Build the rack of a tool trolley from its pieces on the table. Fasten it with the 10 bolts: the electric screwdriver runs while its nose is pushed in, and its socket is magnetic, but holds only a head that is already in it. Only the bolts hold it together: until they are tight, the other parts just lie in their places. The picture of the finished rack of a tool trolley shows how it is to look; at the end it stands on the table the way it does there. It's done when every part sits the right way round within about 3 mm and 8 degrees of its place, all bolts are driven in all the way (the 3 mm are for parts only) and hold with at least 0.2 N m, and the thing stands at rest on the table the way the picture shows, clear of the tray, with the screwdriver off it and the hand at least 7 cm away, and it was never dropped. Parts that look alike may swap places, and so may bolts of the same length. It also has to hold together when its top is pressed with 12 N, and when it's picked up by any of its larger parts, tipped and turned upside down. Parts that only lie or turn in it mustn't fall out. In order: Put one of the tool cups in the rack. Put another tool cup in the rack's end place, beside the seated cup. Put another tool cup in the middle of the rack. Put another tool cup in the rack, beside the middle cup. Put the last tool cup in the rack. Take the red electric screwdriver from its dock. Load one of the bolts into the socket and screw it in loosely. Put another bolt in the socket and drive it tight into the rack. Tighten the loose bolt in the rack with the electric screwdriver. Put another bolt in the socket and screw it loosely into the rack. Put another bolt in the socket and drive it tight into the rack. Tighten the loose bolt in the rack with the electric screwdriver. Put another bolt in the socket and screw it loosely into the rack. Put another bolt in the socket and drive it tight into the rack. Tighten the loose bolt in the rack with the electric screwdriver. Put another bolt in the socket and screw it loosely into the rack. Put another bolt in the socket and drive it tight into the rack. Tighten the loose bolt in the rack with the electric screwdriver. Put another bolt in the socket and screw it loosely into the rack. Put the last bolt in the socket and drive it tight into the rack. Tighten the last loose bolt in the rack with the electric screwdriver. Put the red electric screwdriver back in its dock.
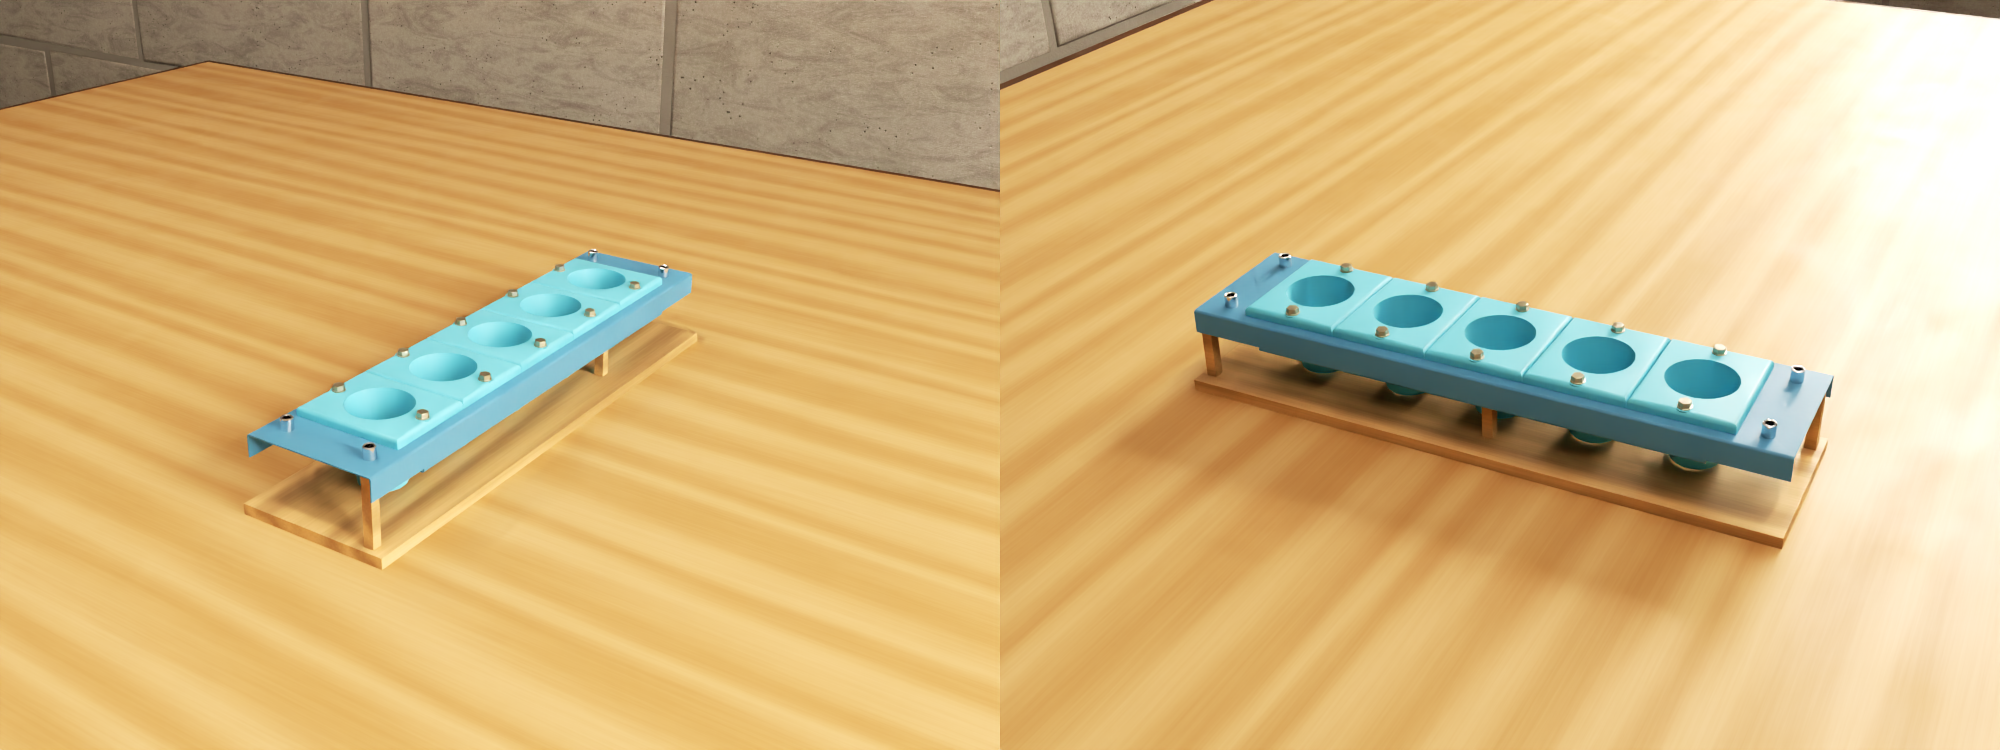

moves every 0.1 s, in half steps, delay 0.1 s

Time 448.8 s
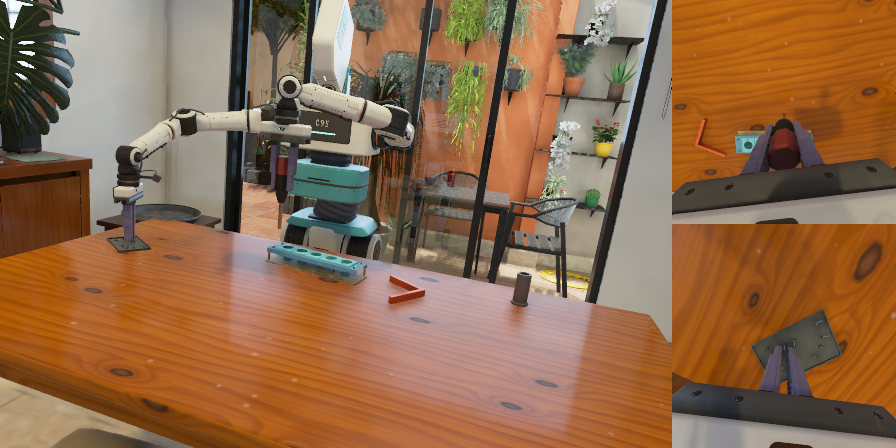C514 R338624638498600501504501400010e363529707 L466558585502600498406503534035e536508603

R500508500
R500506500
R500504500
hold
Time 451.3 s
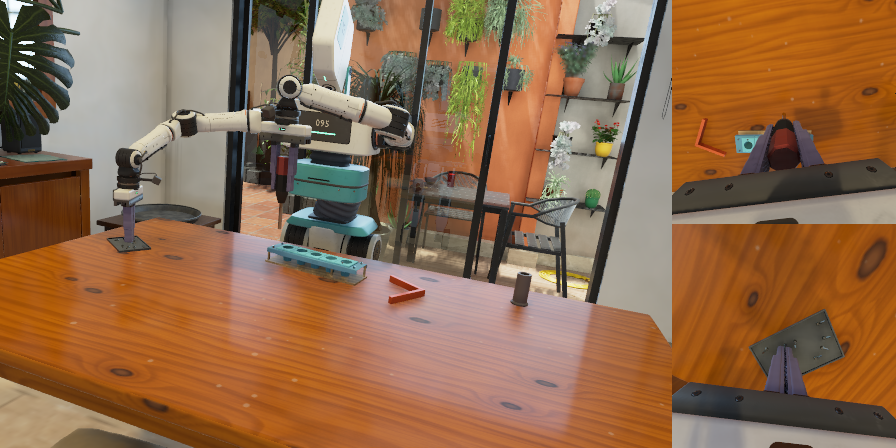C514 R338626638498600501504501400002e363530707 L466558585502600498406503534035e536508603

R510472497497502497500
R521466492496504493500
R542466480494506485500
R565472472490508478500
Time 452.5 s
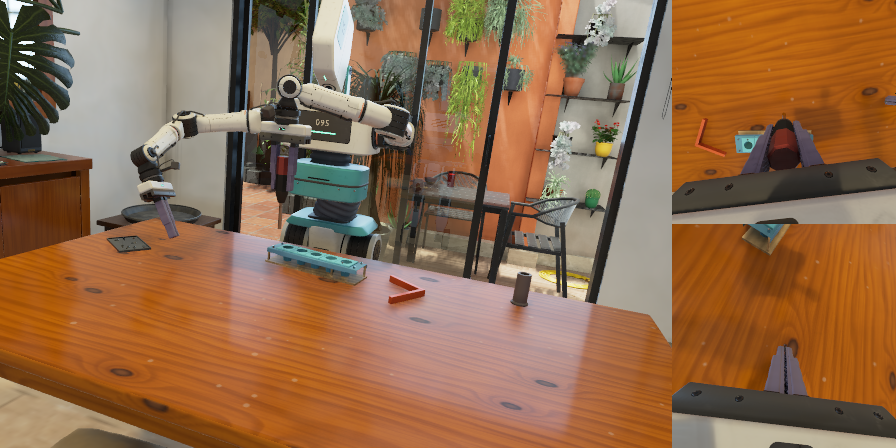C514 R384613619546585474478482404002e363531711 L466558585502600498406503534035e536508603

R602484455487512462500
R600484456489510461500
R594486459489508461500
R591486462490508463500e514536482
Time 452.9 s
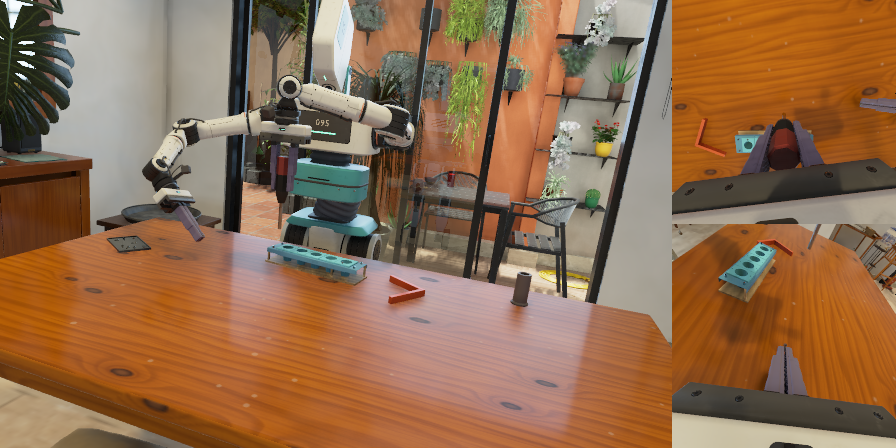C514 R407610609565566462465482408002e364538708 L466558585502600498406503534035e536508603

R593484460489508461500
R598482458489508460500
R598484458491506459500
R597484460491506461500
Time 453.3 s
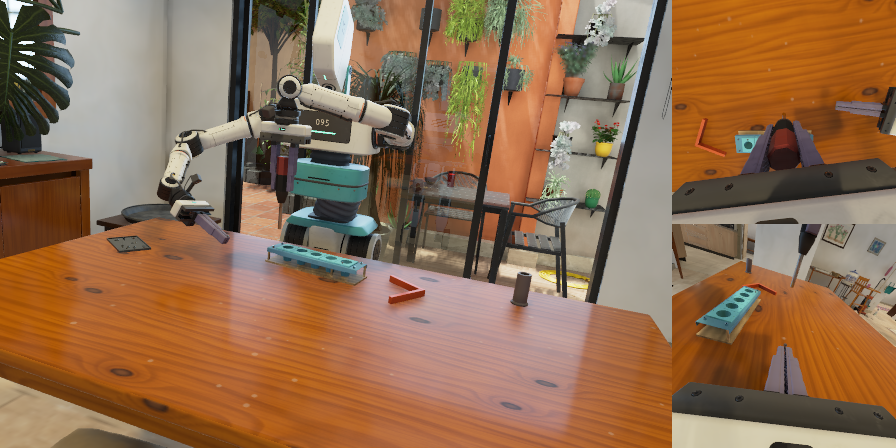C514 R429607600579541455456487411002e369548704 L466558585502600498406503534035e537508603

R593484462492506463500
R587484463492504465500e547558468
R585486464493502467500
R579488463494502471500
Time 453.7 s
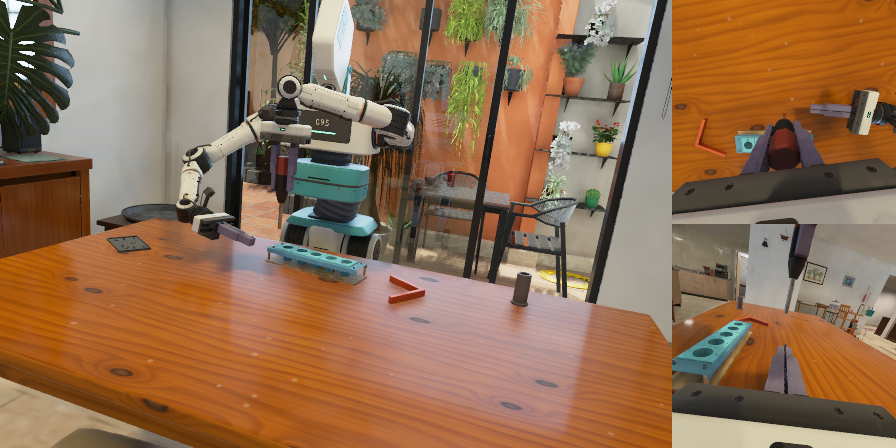C514 R449603591586515451451496413002e378562697 L466558585502600498406503534035e537508603

R568488469497502480500
R555490474499502488500
R540494480
R529496484500500500500
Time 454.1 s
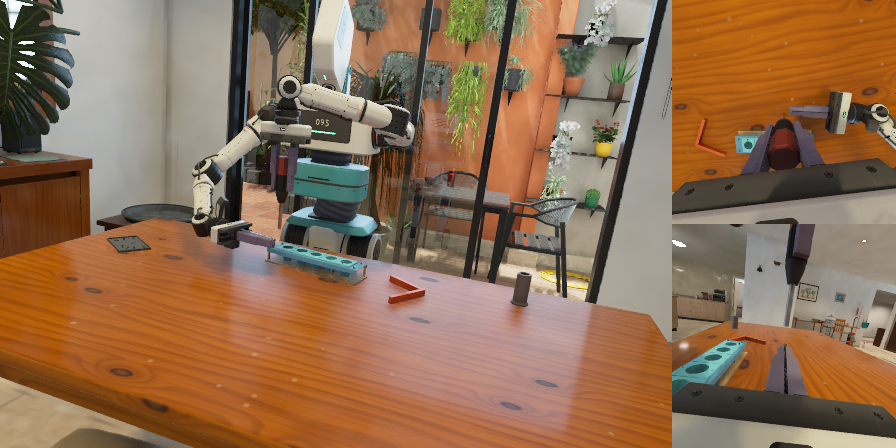C514 R464601584586502450450501414002e389571690 L466558585502600498406503534035e536508603

R520496488
R511498495
R504498499
hold
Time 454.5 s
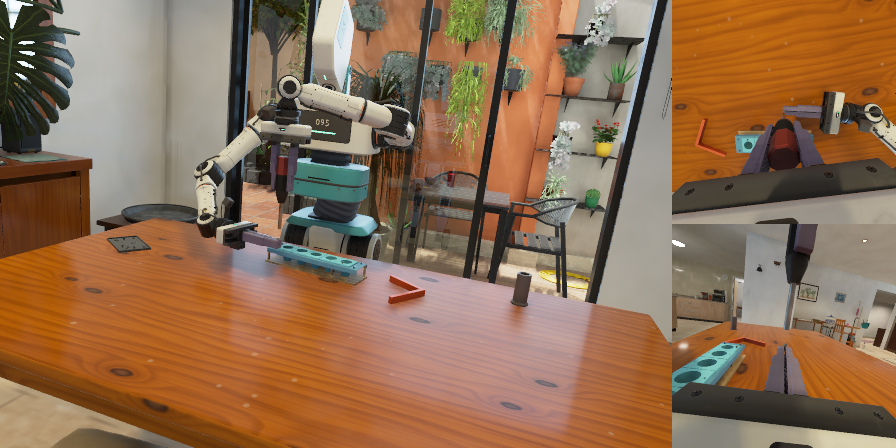C514 R467600582586502450450501414002e391571687 L466558585502600498406503534035e536508603

R500500500
hold
R500500500500500500509
hold
hold
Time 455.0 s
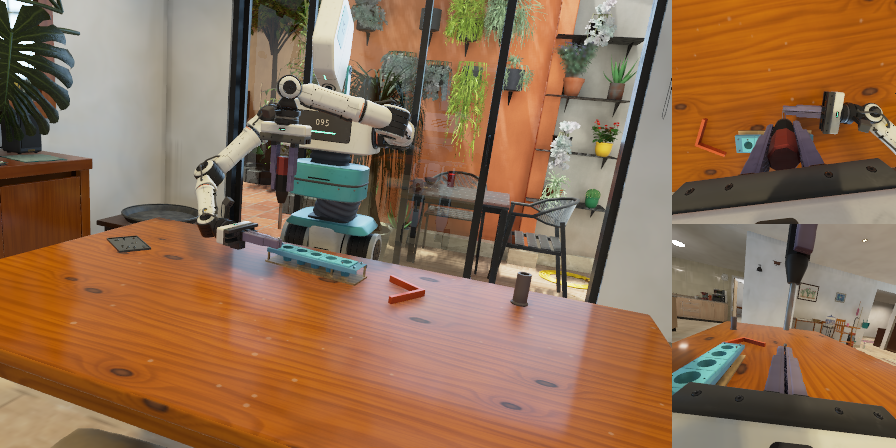C514 R467600582586502450450501414002e391571687 L466558585502600498406503534035e536508603

hold
hold
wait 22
L500500500
L499508498
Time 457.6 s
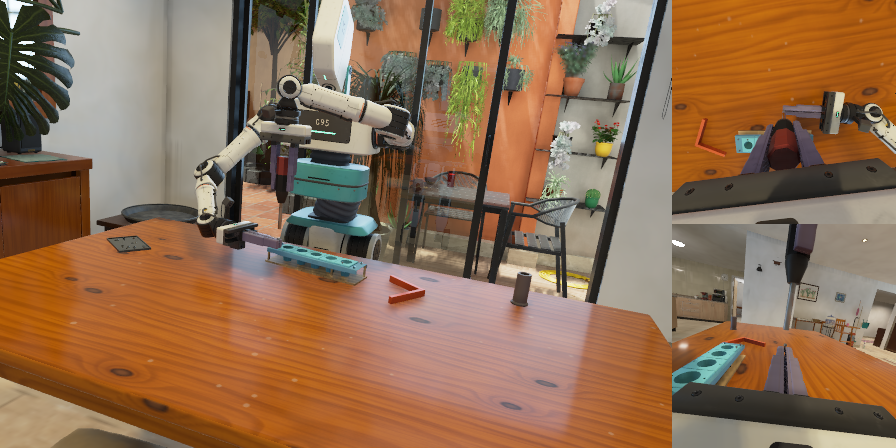C514 R467600582586502450450501414002e391571687 L466558585502600498406503534035e536508603

L497516497
L497520497
L498518499
L500510500
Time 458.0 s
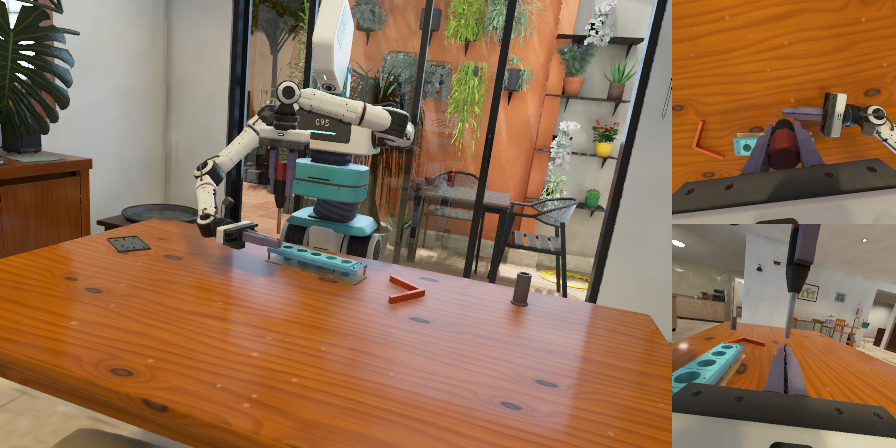C514 R467600582586502450450501414002e391571687 L465562584502600498406503534035e536510603

R501498502 L500506500
L500504500
R500500500 L500506500
L500506500
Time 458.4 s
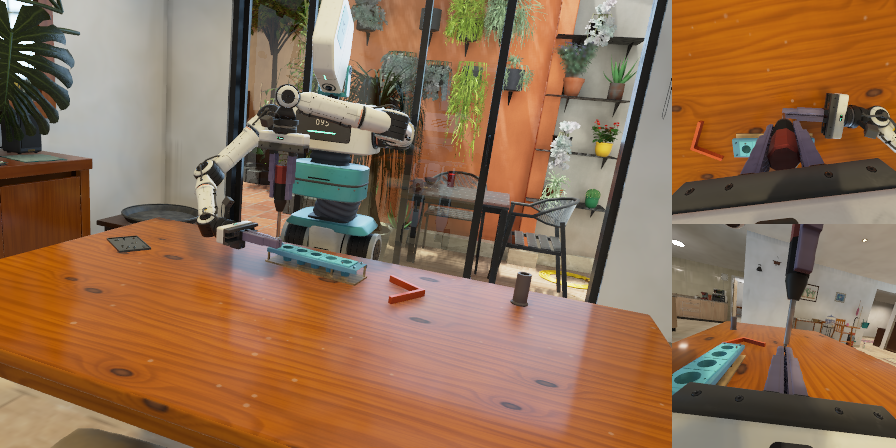C514 R467600582586502450449501414002e391571688 L465564584502600498406503534035e536511603

L500506500
L501508502
L501508502
R500496500498500499509
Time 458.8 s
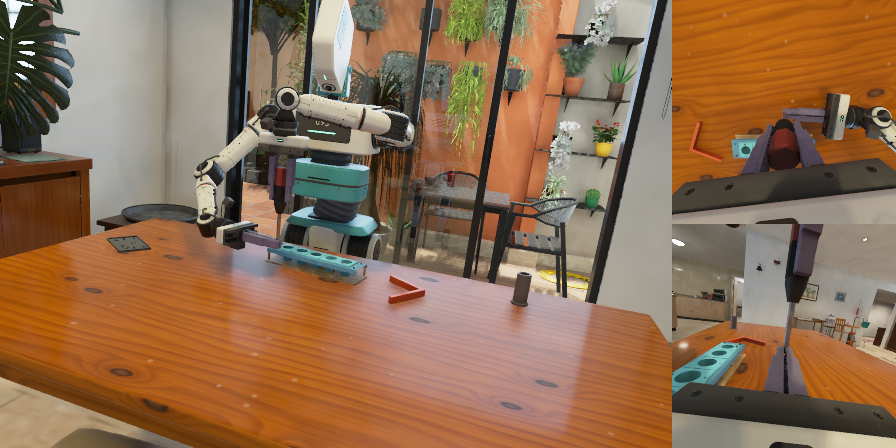C514 R467601582586503450450501414003e391571687 L465566584502600498406503534035e537512603

hold
L504498499
L503496497
L503496497
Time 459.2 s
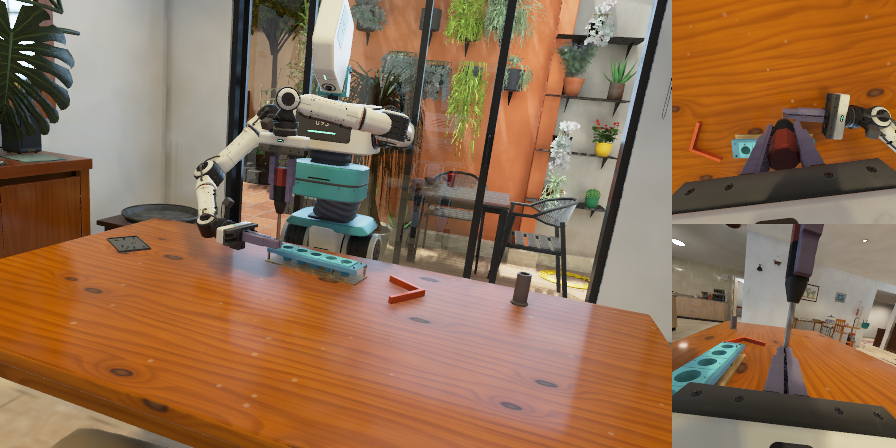C514 R467600582586502450450500414003e391572688 L465566584502600498406502534035e537512603

R500498500
L502502499
L502506499
L502508499
L500508500
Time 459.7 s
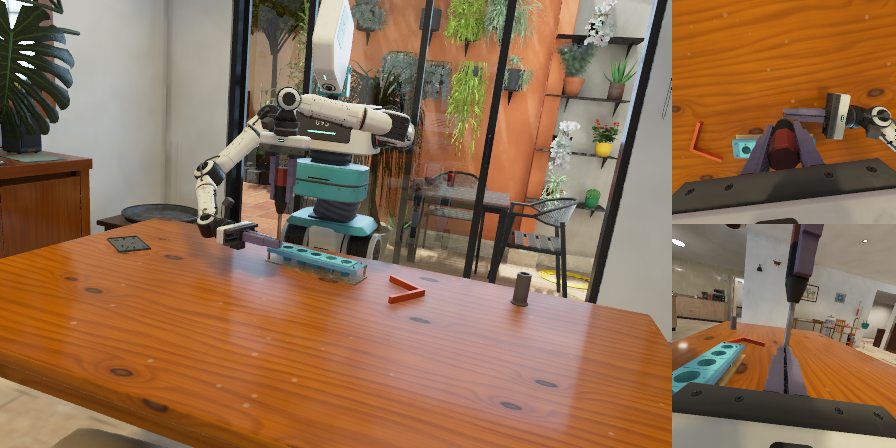C514 R467600582586502450449500414003e391572687 L466566584502600498406502534035e537512603

L500510500
L502510499
hold
hold
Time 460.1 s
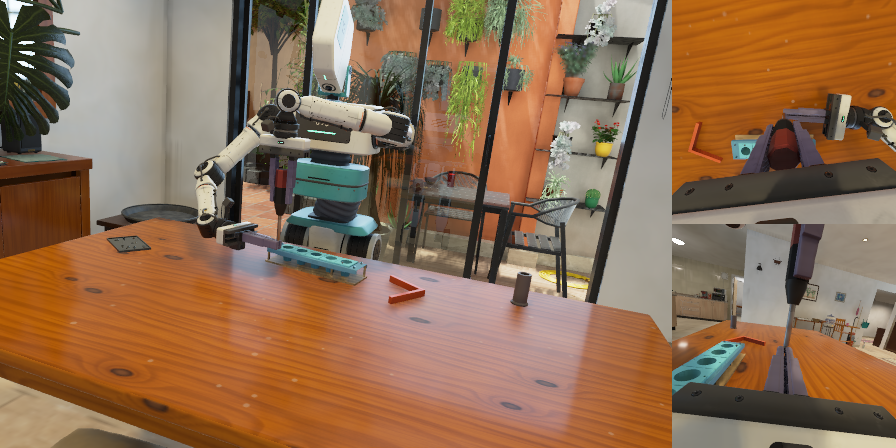C514 R467601582586503449449500414003e391572687 L466567584502600498406502534035e537513603

L501504502
hold
hold
hold
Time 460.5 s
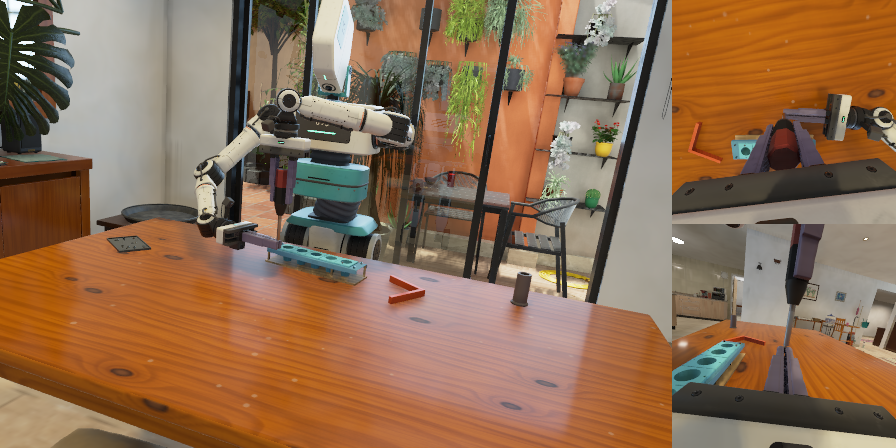C514 R467601582586503449449500414003e391571687 L466567584502600498406502534035e537512603

hold
hold
L502506501
hold
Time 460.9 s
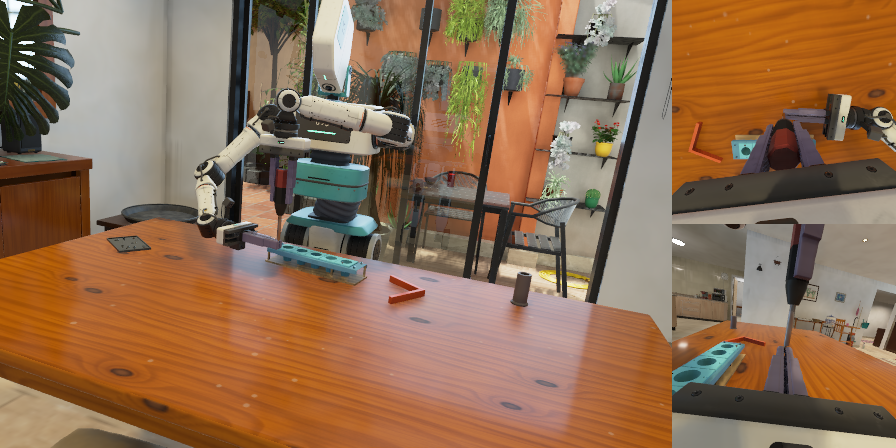C514 R467601582586502449449500414003e391572687 L466567584502600498406502534035e537512603

hold
L502506499
hold
hold
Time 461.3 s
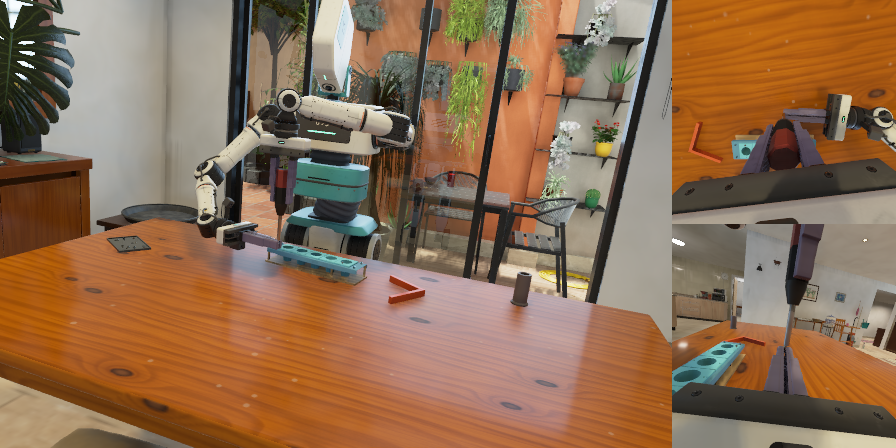C514 R467601582586502449449500414003e391572687 L466567584502600498406502534035e538512603

hold
hold
hold
hold
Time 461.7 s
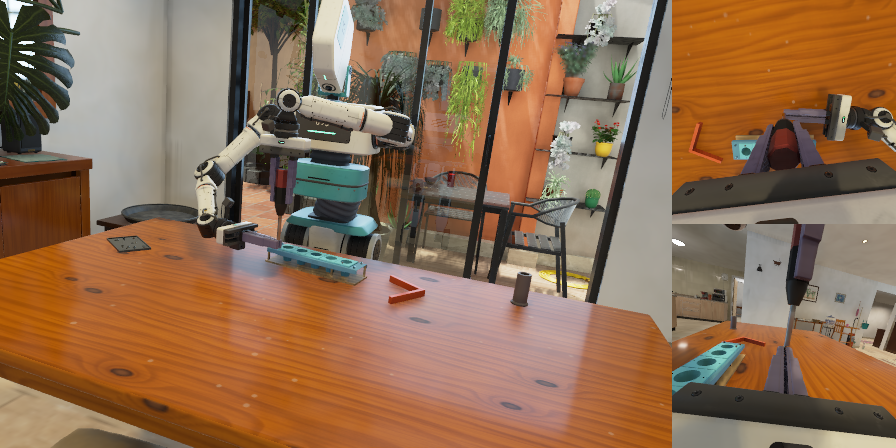C514 R467600582586500450450500414003e392572688 L466567584501600498406502534035e538512603

hold
hold
R502498499504498505490
hold
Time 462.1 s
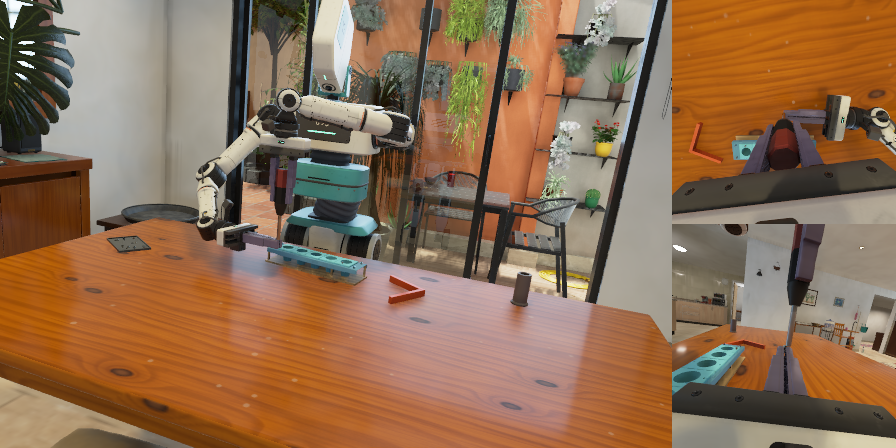C514 R467600582586499449449500414003e393573688 L466567583502600498406502534034e537512603

hold
hold
hold
hold
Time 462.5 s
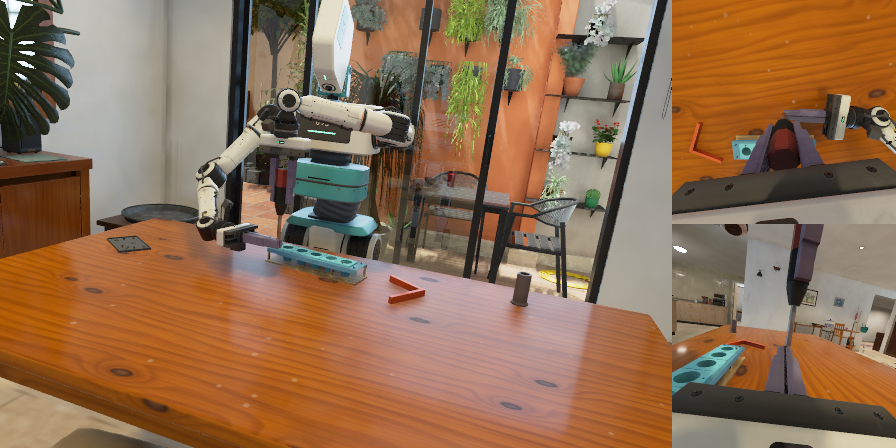C514 R467600582586498450450500414001e393573687 L466567584502600498406503534034e537512603

hold
hold
hold
R499500498
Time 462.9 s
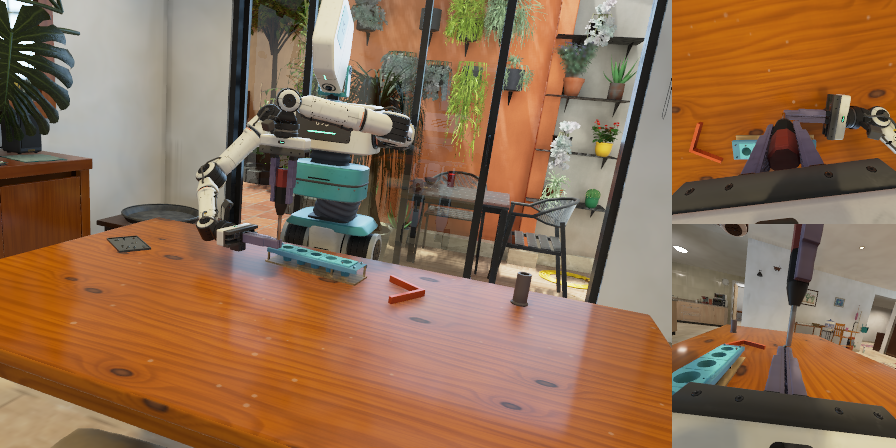C514 R468600582586498450450500413001e393573687 L466567584502600498406502534034e537512603

hold
L503496503
L501486504
R500498500504500505500 L501480504
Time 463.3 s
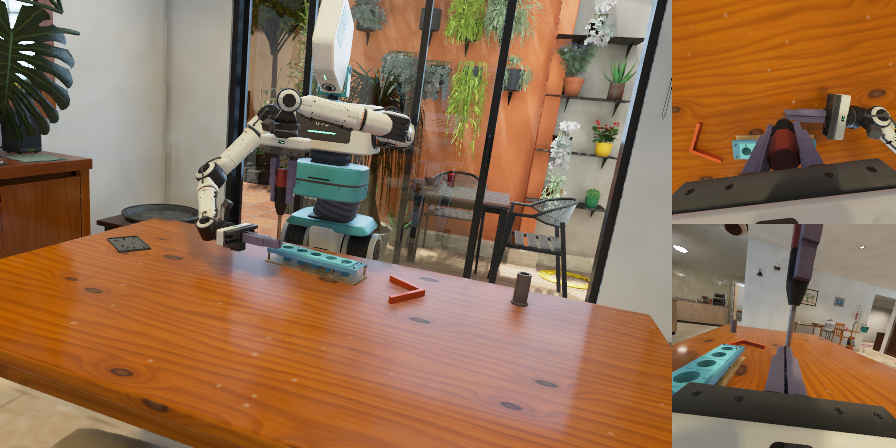C514 R468600582586499450450500414002e393573687 L466566584502600498406502534034e538512603

L499476504
L499468502
L499468502
L499474502
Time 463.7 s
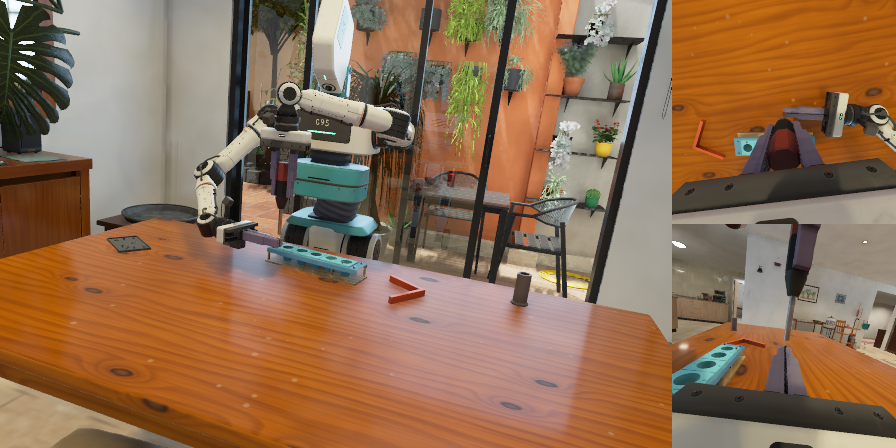C514 R468599582587501450450500413002e391571687 L466562584502600498406503534034e537510603

L498482501
hold
hold
hold
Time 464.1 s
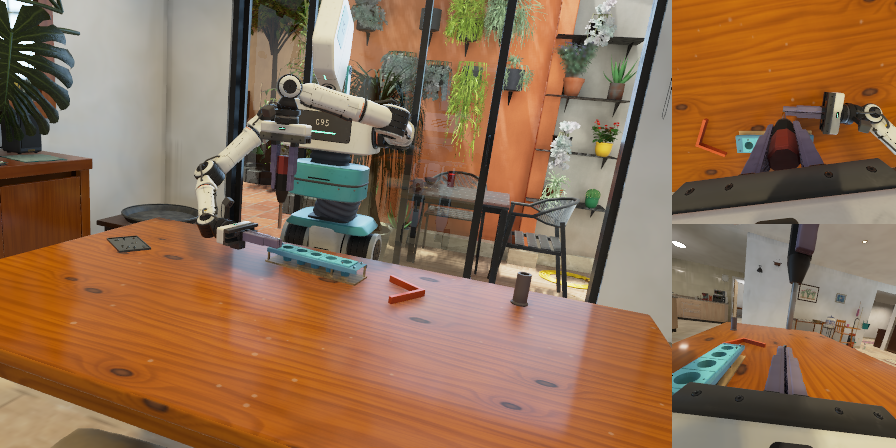C514 R468600582586502450450501413002e392572687 L466558584502600498406503534034e536508603

hold
R498502501500500500509
hold
hold
hold
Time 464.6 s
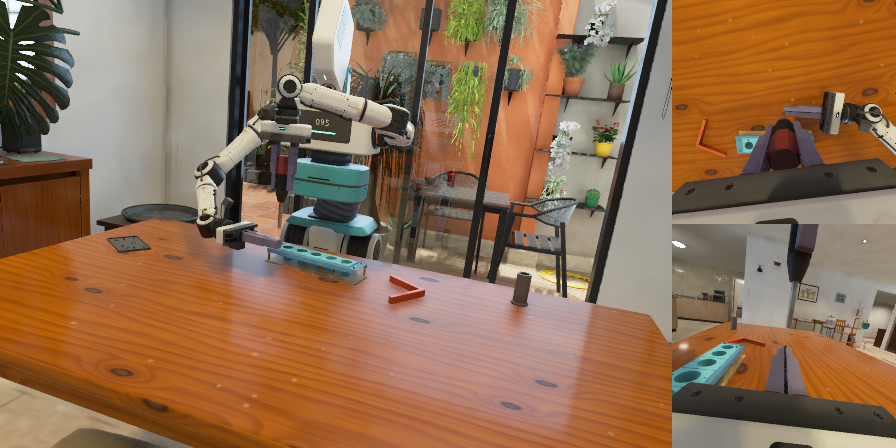C514 R467600582586502450450501414002e392572687 L466558584502600498406503534034e536508603

hold
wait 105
L501498502
L499504502
L499512502
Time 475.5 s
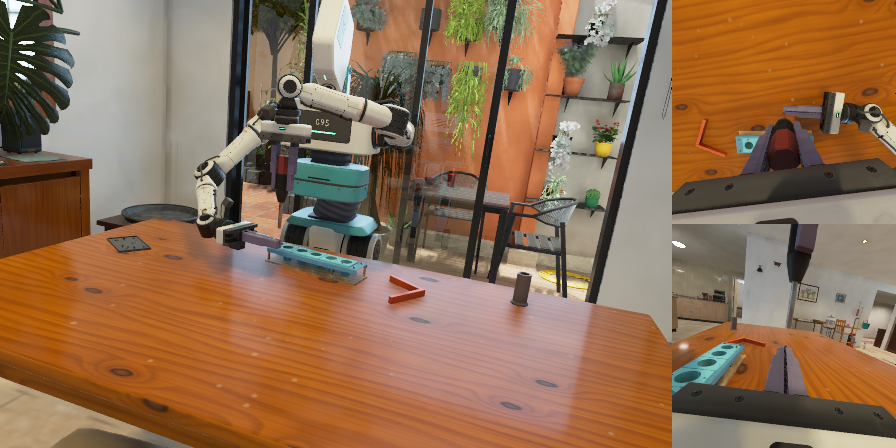C514 R467600582586502450450501414002e392572687 L466558585502600498406503534034e536508603

L499518502
L499520502
L499518502
L500514500
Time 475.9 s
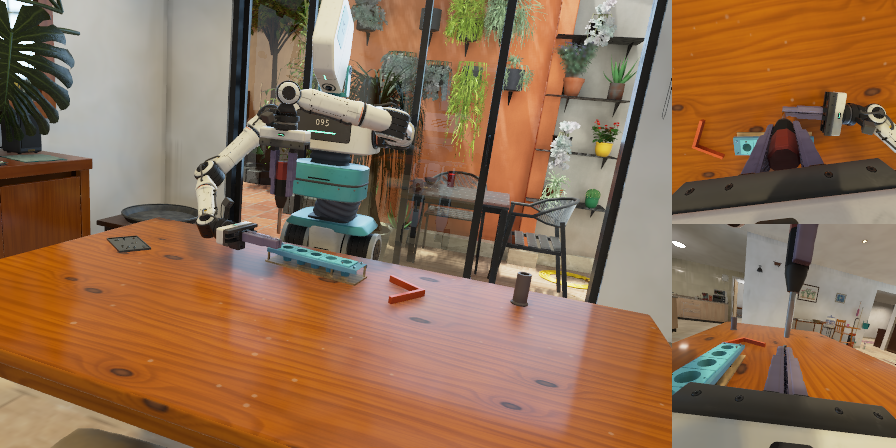C514 R467600582586502450450501414002e392572687 L465563585502600498406503534034e537510603

L500510500
R501498502 L500506500
L500504500
L501506502
